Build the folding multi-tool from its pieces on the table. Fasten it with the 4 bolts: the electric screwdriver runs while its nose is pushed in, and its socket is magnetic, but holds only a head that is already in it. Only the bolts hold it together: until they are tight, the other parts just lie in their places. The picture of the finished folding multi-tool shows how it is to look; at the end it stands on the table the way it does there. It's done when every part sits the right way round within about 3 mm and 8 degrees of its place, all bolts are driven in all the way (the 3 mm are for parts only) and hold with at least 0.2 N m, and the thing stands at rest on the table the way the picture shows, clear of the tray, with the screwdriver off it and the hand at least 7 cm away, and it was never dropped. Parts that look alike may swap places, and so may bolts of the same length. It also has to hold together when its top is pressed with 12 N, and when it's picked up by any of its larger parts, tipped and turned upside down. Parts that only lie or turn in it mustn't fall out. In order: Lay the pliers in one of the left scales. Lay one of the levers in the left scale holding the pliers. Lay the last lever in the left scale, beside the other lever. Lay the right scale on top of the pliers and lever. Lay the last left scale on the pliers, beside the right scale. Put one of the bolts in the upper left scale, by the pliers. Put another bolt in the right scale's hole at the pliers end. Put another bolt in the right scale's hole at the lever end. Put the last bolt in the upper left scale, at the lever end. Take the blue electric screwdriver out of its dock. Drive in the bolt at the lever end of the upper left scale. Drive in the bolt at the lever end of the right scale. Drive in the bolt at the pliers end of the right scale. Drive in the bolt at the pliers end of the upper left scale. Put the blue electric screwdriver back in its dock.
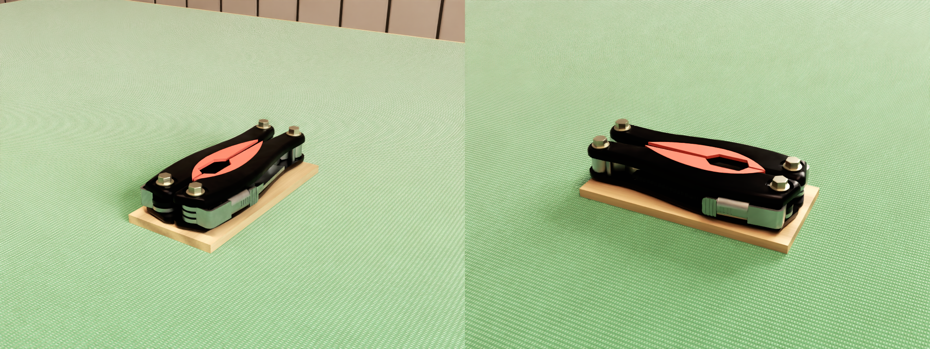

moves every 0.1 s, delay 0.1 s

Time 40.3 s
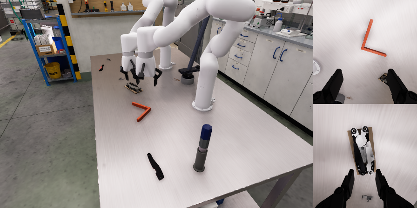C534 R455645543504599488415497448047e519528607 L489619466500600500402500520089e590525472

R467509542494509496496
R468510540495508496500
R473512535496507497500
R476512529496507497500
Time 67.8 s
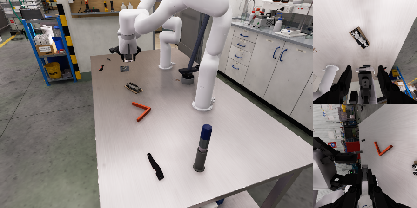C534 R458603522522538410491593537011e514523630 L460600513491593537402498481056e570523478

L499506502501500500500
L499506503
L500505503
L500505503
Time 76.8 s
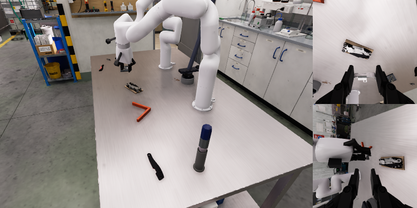C534 R443604557519550416467584543026e518523644 L452623526498599517411490544047e550527487

R474512550506493513506 L491544517490528501500
R475513548506492512500 L492541514492523501500
R476515546507492512500 L492536510494517501500
R477515544507492511500 L494525504497510501500
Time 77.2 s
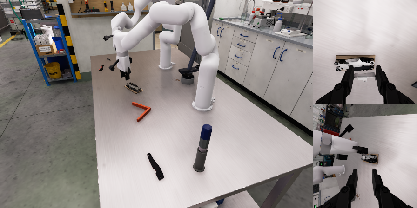C534 R433609578517561422447572545032e516523642 L448642533500600503436497577047e536535493

R476516546506492511504 L497517504498506500500
R478516546506492511500 L498509502
R479517545506492510500 L500506500500500500500
R478515546506491510500e475507478 L500503500
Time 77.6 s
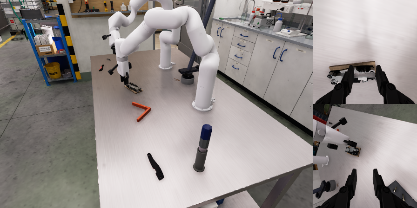C534 R423616598514570430430557543036e509524635 L446650535500600500445500583047e531539496

R478515544506491510503
R477515543506491510500
R477517544507491509500
R479517543507491509500
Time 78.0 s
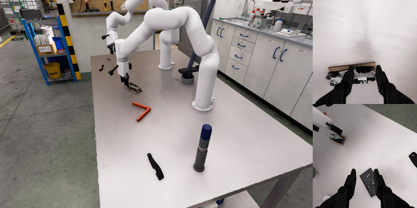C534 R413623618511578439417541537039e497528627 L446651535500600500445500583047e531539496

R480518543506491509504
R479519545506491508500
R478519543507490508500
R477522543507490508500
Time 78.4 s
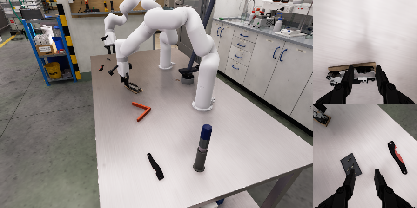C534 R402631639508586449407525526043e481536624 L446651535499600500445500583047e531539496

R476523546507490508500e470523503
R479524544507490508500
R480523544507490508505
R480520545507490507500
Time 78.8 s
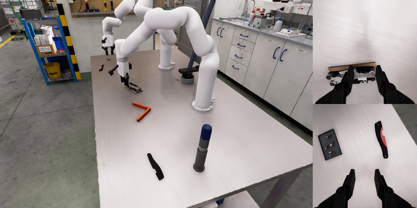C534 R394640656506591458402513514043e471544626 L446651535499600500445500583047e531539496

R479520545507490507500
R482518539506491506500
R487515532506493505497
R490510520504495503500
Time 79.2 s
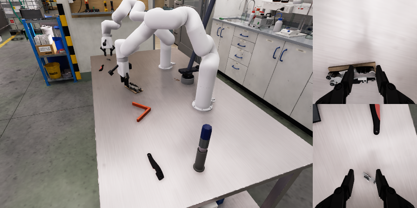C534 R385649675503595468400503500048e462554633 L446651535499600500445500583047e531539496

R493506512503497502500
R496503506
R498500501
hold
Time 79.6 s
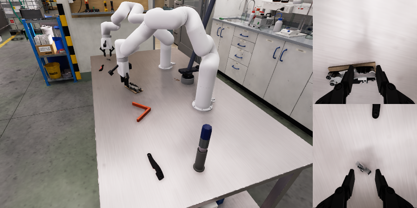C534 R382652682501596472400500495045e460558636 L446651535500600500445500583047e531539496

hold
hold
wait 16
L500502500
L500505501
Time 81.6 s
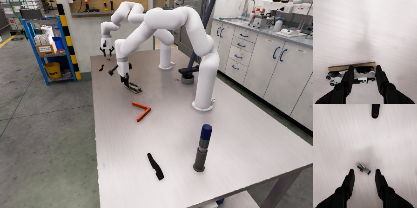C534 R382652682501596472400499495045e460557635 L446651535500600500445500583047e531539496

L501507501
L500505501
L500503501
hold
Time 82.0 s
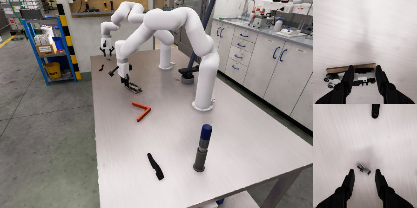C534 R382652682501596472400499495045e460557635 L446653535500600500445500583047e530540496

hold
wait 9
L500501500
L500502500
L501503499
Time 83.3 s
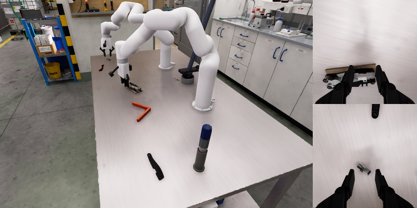C534 R382652682501596472400499495045e460557635 L446653535500600500445500583047e530540496

L501503499
L500503500
L500503501
L500502500
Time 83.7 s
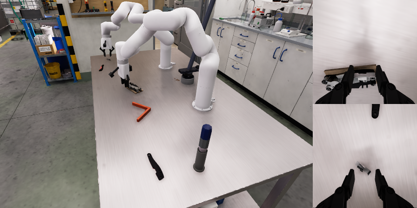C534 R382652682501596472400499495045e460557635 L446655535500600500445500583047e529540497

L499502500
L499502500
L499501499
L500501499
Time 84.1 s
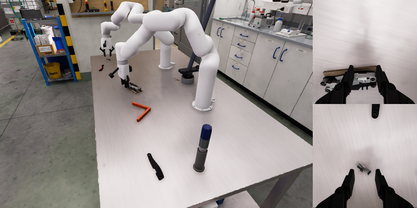C534 R382652682501596472400499495045e460557635 L446656535500600500445500583047e529541497

L501502499
L501503500
L501503500
hold
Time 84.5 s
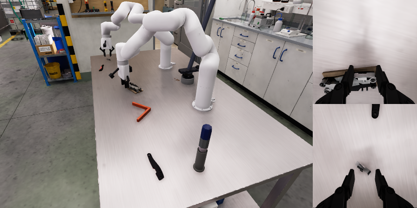C534 R382652682501596472400499495045e460557635 L446656535499600500444499583047e529541497

L500501500
L499502500500501499500
L499502500
L500502500500500500500
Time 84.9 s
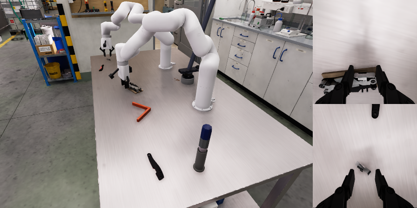C534 R382652682501596472400499495045e460557635 L446657535500600500445500584047e528541497

L500502499
L501502499
L501502500
L501503500
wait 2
L500503500
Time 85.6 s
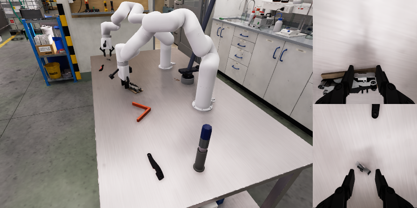C534 R382652682501596472400499495045e460557635 L446658535500600500445500584047e528542497

hold
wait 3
Le486504470
hold
hold
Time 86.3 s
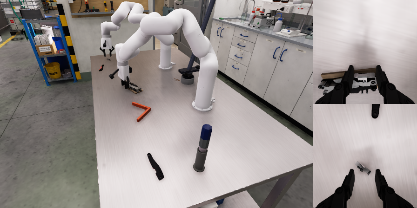C534 R382652682501596473400500495045e460557635 L446658535500600500445500583047e526542492

L500501499500500500515
R500500500 L500501499500500500506
hold
hold
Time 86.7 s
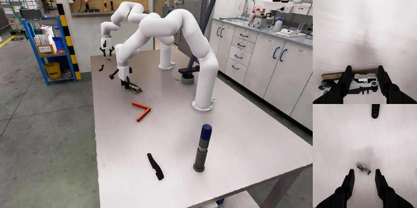C534 R382652682501596472400499495045e460557635 L446658535500600500445500584060e524543489

hold
hold
L500499500
hold
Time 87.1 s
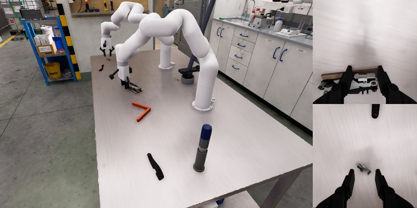C534 R382652682501596472400499495045e460557635 L446658535500600500445500584054e524543489

L500498500
L500495500
L500489501
L500484501
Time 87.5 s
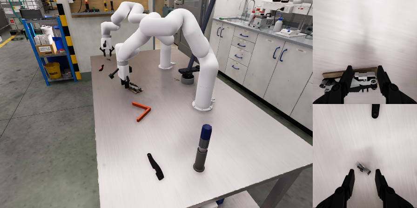C534 R382652682501596472400499495045e460557635 L446656535500600500445500584054e525542489

L499482500
L499486499
L500490499
L500494500
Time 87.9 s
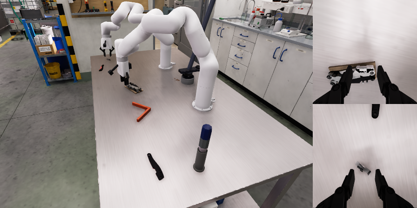C534 R382652682501596472400499495045e460557635 L446649535500600500445500584054e528539488

L500497500
hold
hold
hold
hold
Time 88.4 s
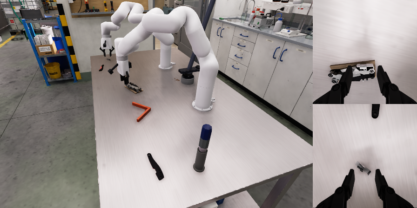C534 R382652682501596472400499495045e460557635 L446648535500600500445500584054e528539488

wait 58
R500500500500500500503
R500500500501497501500
R500500499502493502490
R500499498504484504500e502497491
R501499498507474506479
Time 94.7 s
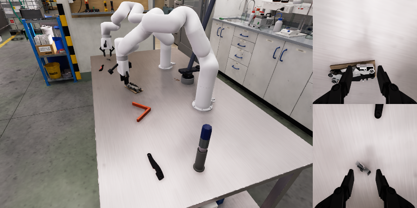C534 R382652682501597475401497487044e460557635 L446648535500600500445500584054e528539488

R502499498510467506500
R502500499511463506492
R501501497511463505500
R502504499510469503500
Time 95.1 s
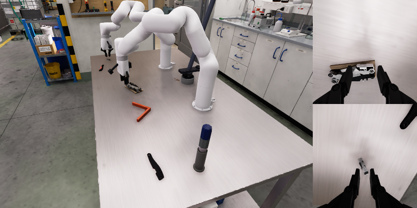C534 R383652681501599489421494439023e463554630 L446648535500600500445500584054e528539488

R501506498507477502500
R501509498505485501500
R500508499503492501500
R499506499
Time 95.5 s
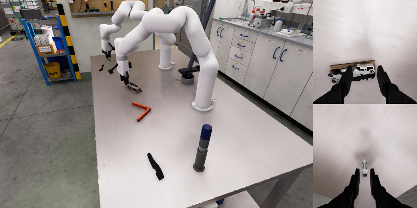C534 R383655680500600499444499417023e465552626 L446648535500600500445500584054e528539488

hold
hold
hold
R500500500
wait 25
R500502500
R500505500
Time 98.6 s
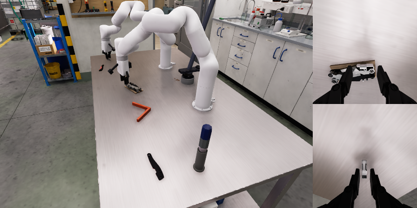C534 R383656680499600500444499417023e464552626 L446648535500600500445500584054e528539488

R501507501
R501506501
R501505501
R500505499
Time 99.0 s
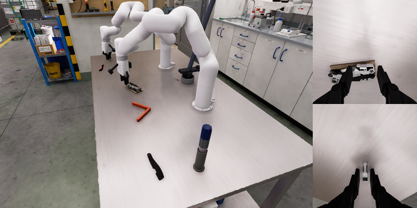C534 R383658681499600500444499417023e464553626 L446648535500600500445500584054e528539488

R500504500
R500503500
hold
hold
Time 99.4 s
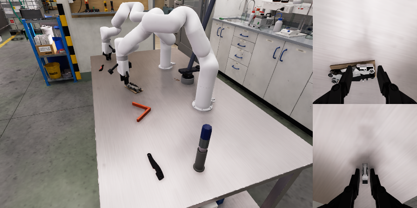C534 R383660681499600500444499417023e463554626 L446648535500600500445500584054e528539488

R500500500
hold
Re502495509
hold
R500499501500500500477
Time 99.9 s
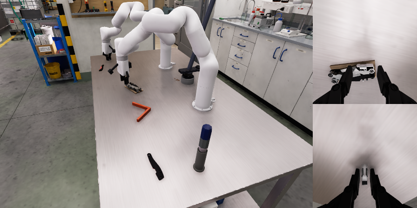C534 R383660681499600500444500417023e463553628 L446648535500600500445500584054e528539488

hold
hold
hold
hold
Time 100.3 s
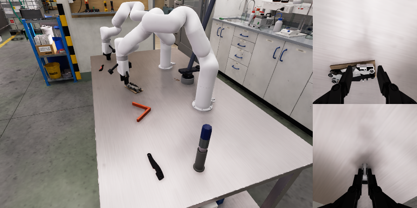C534 R383660681500600500444499417012e464552628 L446648535500600500445500584054e528539488

hold
R500501500
hold
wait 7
Re504494513
